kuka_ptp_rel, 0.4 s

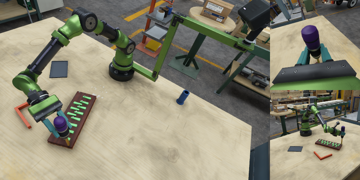R joints 14 47 6 79 40 89 31, 536 107 923, 14 90 -41, 99 -15 0, 37. Camera 654 378 1460, -62 -24 -74, -53 83 18

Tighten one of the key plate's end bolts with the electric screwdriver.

GRIP(0.1)
